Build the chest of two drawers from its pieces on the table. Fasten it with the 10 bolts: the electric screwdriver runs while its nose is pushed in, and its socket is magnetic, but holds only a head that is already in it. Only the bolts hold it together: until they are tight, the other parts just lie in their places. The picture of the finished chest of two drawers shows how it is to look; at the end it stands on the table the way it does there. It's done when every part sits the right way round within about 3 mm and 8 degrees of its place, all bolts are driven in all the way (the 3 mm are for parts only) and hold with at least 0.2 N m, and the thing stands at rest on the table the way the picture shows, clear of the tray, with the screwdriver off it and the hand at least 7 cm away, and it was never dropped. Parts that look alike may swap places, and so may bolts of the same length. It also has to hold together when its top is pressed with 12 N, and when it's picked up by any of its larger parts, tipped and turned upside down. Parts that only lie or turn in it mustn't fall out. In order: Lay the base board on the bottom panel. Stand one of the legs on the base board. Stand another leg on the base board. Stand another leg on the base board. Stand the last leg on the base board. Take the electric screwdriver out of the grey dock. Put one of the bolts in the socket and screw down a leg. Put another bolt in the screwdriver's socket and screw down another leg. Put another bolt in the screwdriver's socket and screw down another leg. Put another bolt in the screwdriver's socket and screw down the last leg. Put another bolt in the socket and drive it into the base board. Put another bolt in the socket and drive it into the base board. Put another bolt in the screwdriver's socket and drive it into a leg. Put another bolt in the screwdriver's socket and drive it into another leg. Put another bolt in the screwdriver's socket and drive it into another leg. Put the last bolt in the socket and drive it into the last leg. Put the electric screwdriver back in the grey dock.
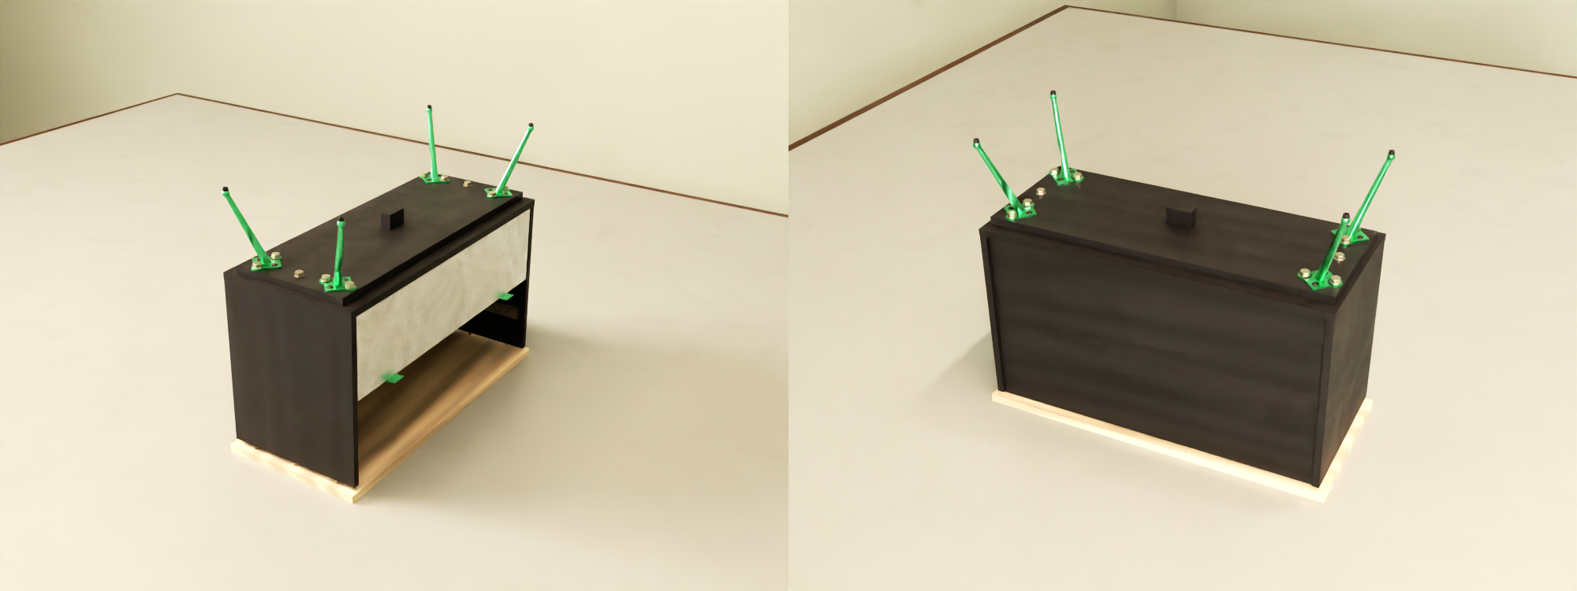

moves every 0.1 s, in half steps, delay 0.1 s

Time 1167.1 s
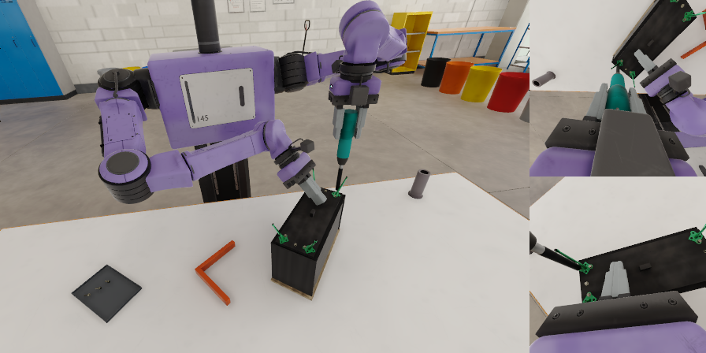C534 R534608371559569458441500419000e428572355 L547568385501600500400501501037e592532453

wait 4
L500500500
L502504499
L500510500
L500512500
L500514500
L500514500
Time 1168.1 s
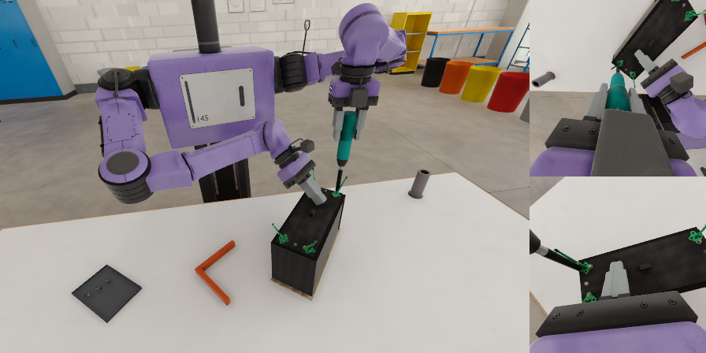C534 R534608371559569458441500419000e428572355 L547570385501600500400501501037e592533453

L500516500
L502514499
L502512499
L502512499
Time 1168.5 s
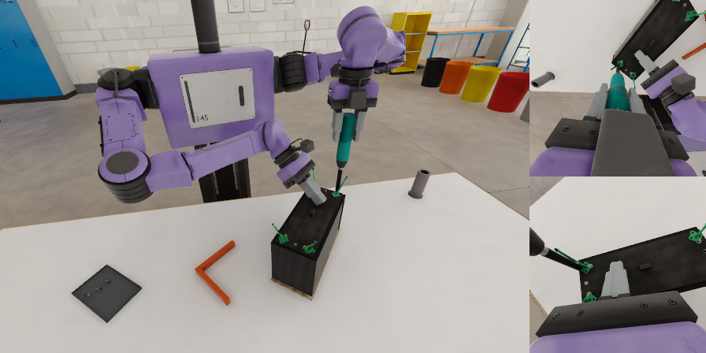C534 R534608371559569457441500419000e428572355 L547570386502600499400502501037e593533453

hold
hold
L501514497
hold
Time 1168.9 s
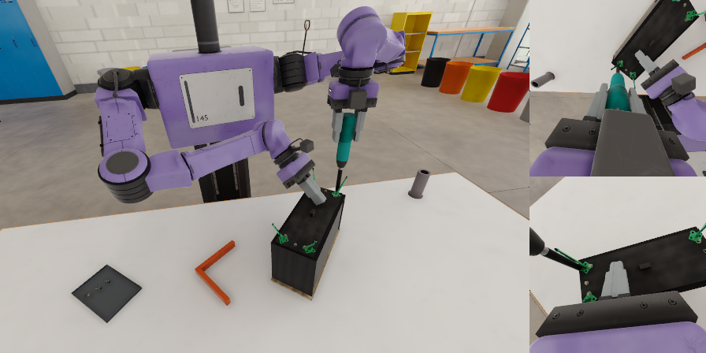C534 R534608371559569457441500419000e428572355 L547571386502600499400502501037e593533453

hold
hold
L501514497
hold
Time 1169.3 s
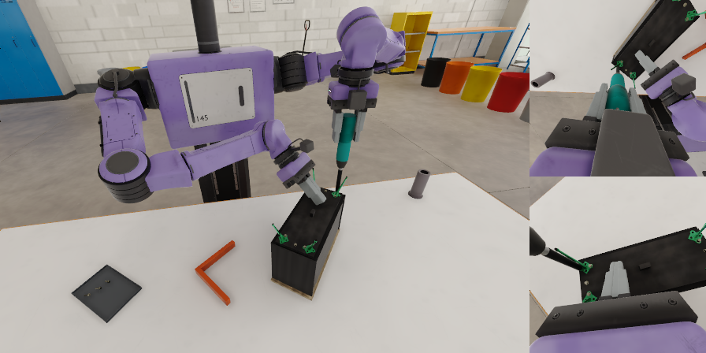C534 R534608371559569457441500419000e428572355 L547571386502600499400502501037e593533453

hold
hold
hold
hold
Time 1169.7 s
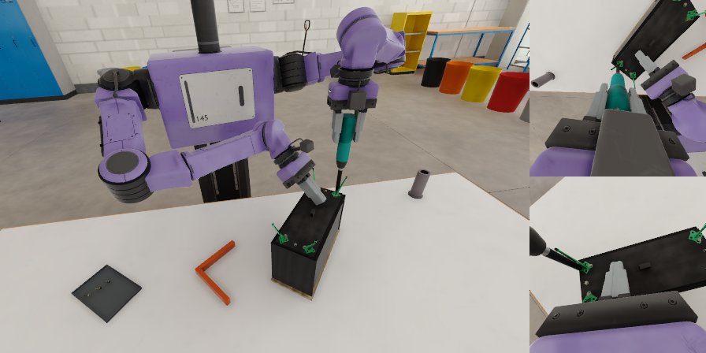C534 R534608371559569457441500419000e428572355 L546571385502600500400502501037e593533453

hold
hold
L501514497
hold
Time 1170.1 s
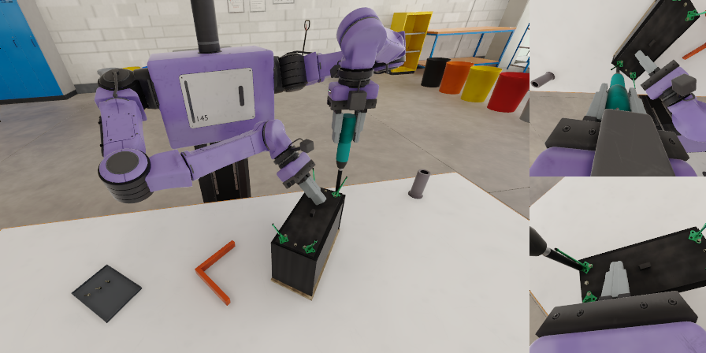C534 R534608371559569457441500419000e428572355 L546571385502600500400502501037e593533453

hold
hold
L501514497
hold
